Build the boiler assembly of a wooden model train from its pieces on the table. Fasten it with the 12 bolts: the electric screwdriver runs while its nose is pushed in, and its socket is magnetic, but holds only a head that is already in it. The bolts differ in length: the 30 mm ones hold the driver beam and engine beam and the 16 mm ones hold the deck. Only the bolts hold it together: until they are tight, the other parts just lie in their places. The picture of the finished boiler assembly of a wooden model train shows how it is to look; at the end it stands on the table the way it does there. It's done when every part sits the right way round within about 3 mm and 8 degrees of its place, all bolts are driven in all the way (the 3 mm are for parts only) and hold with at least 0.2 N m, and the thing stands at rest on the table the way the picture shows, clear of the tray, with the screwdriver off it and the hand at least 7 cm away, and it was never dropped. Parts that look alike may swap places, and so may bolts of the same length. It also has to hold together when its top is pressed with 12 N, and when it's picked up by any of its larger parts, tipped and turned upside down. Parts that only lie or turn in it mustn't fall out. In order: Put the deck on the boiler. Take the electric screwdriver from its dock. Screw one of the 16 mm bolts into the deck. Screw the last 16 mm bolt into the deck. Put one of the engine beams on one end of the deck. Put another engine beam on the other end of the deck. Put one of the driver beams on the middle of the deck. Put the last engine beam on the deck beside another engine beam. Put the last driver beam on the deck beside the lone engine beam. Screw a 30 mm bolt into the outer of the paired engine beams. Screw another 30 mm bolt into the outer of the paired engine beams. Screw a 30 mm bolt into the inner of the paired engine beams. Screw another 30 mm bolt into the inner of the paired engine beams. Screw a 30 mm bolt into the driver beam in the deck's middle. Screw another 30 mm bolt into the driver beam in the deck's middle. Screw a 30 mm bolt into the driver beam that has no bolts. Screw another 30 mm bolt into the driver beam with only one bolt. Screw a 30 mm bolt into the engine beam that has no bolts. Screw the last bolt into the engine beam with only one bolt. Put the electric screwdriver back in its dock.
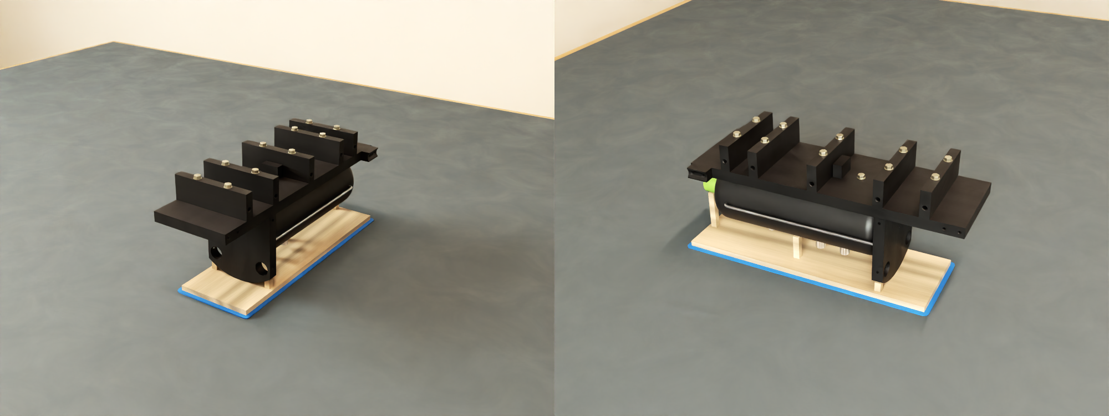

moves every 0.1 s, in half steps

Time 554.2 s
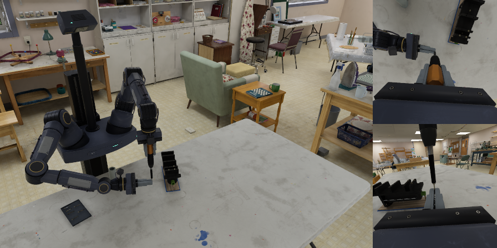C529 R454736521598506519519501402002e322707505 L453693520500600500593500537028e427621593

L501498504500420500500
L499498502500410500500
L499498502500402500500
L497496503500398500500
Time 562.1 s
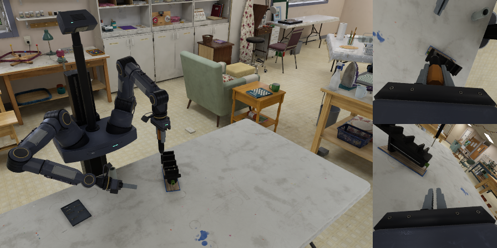C529 R432742516591536518539436434007e309686502 L466687544500600501445500584028e418611603

R452518491435472514500 L533508557501562502500
R452516491438470516500 L529514552501558502500
R452514491438468517500 L522520542500548500500
R450514493440464517500 L512522528500536500500
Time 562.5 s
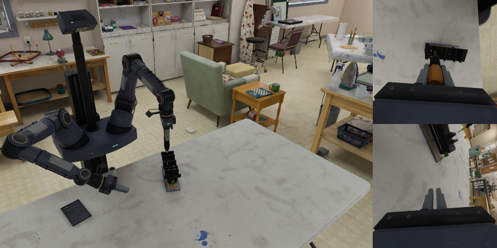C529 R421745514582555516558420482007e310669503 L472691554500600501483499599028e424608611

R448516492442462516500 L506518515500522500500
R448516492445460518500 L502512506500510500500
R450514491445456518500 L499506504
R450514493447452519500
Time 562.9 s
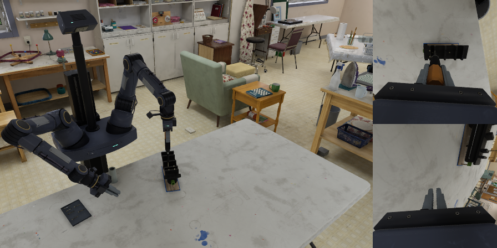C529 R410749512569571514564432535007e314653507 L472694555500600501490499600028e425609612

R450514493452450520500 L499498502
R448514492454448519500
R445514491455446519500
R447514490460446520500
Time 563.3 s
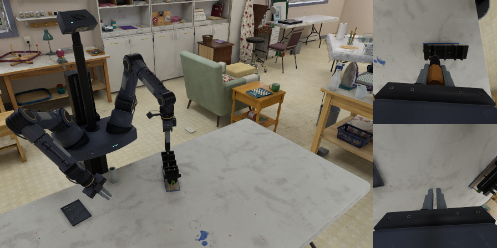C529 R399752509553584511548460578007e319642512 L472694555500600501490499600028e425609612

R447512490462444521500
R447512490465440522500
R447512490467438522500
R447512488471438523500
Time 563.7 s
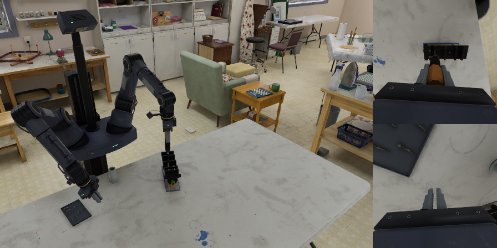C529 R387755507534594507510489599007e324636515 L472694555500600501490499599028e425609612

R448512492476438524500
R448512492477436523500
R445512491480434524500
R447512490484434525500
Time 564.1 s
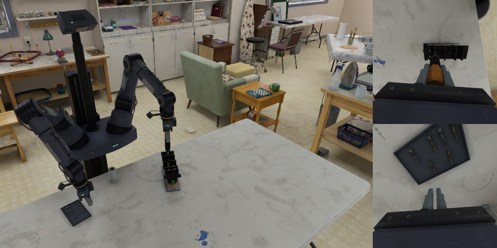C529 R375758504514599504461502592007e328634517 L472694555500600501490499599028e425609612

R454510490488442522500
R459506493491452519500
R472502496496466514500
R483502499498480509500
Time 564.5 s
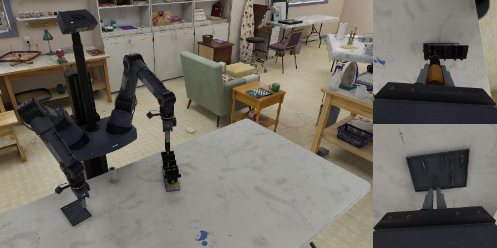C529 R368760502501600501433500574007e330634518 L472694555500600501490499599028e425609612

R492500500499492502500
hold
hold
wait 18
R498500501
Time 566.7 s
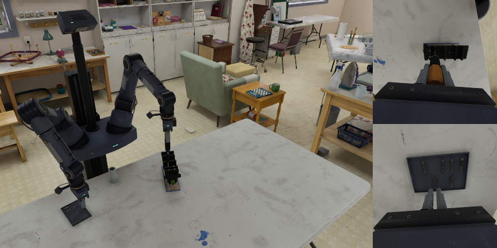C529 R367760502500600500432500573007e330634518 L472694555500600501490499599028e425609612

R498506501
R498514501
R496516499 L501498502
R496516499 L501500502
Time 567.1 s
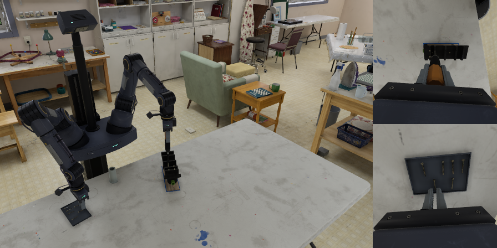C529 R367762502500600500432500573007e331636516 L472694555500600501490499599028e425609612

R498514501 L499500502
R498510501 L499500502
R498506501 L499500502
R499504502 L499502502
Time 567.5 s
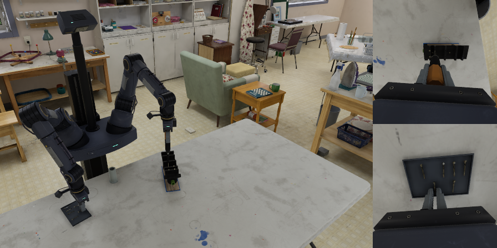C529 R366765502500600500432500573007e332637515 L472695555500600501490499599028e425609612

R501504502 L498502501
R501504502 L498502501
R499504502
hold
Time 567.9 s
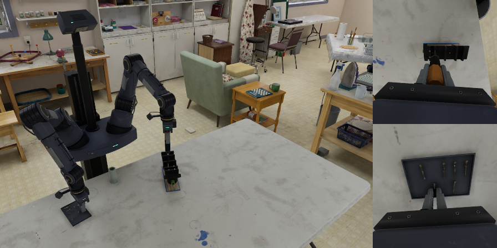C529 R366766502500600500432500573007e332638515 L472696554500600501490499599028e425609611

hold
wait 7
R499500502500500500493
L499500502
L499504502
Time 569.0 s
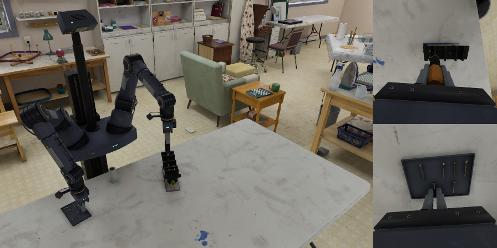C529 R366766502500600500432500573005e332638515 L472696555500600501490499599028e425609611

L499510502
R500500500 L499514502
L499514502
L498510501
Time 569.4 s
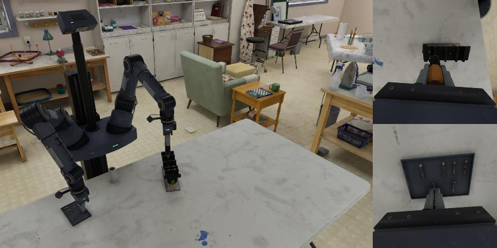C529 R366766502500600500432500573002e332638515 L472700555500600501490499599028e426610610

L498506501
hold
L499500502498500501500
hold
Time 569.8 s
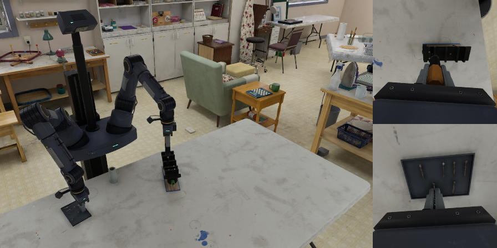C529 R366766502500600500432500573002e332638515 L472701555500600501490499599028e426610610

hold
hold
hold
hold
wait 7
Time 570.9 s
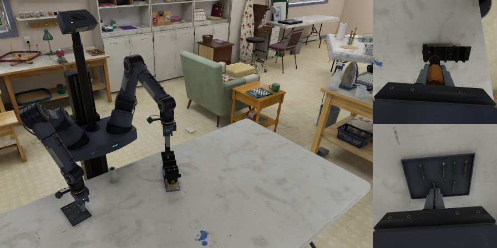C529 R366766502500600500432500573002e332638515 L472701555500600501490499599028e426610610

hold
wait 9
L498498501
R501496502 L500500500
R501490502500502500500 L500502500
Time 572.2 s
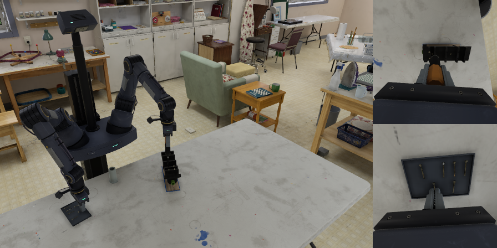C529 R366766502500600500432500573002e332638515 L472701555500600501490499599028e426610609

R502482506501510498500 L499504502
R505476511502518493500 L499508502
R511472518504532486500
R520470528508544483500
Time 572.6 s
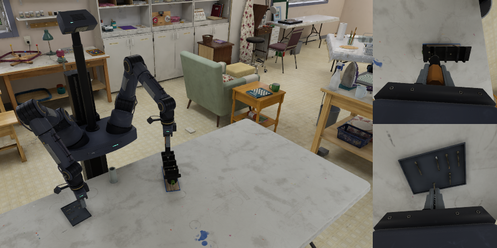C529 R368761505508600502447502585002e329634517 L472702555500600501490499599028e426610609

R529472535509552481500 L499506502
R533476543513556480500
R536476546517558479500 L501506502
R538476547519558478500
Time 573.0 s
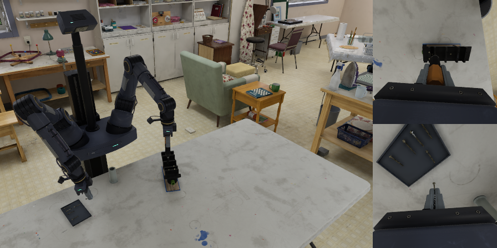C529 R376755514524597506488497599002e326630520 L472702555500600501490499599028e426610609

R543478548521558479500
R547478549525558478500
R551478548528558480500
R554478543529556479500
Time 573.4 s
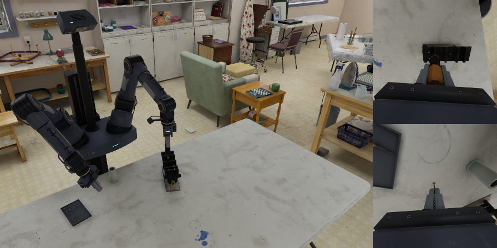C529 R387751524542590509530477592002e324629520 L472702555500600501490499599028e427610609

R555478540534556480500 L499506502
R554478535536554481500
R556478530538552481500
R555478524540548480500
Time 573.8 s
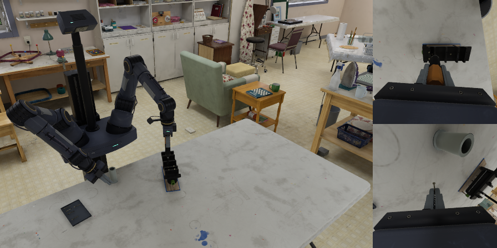C529 R397747530556582512556452568002e320635516 L472702555500600501490499599028e426610609

R555478520543548482500
R559480517545546481500 L501506502
R560482512545542483500
R560482506547540482500 L499506502
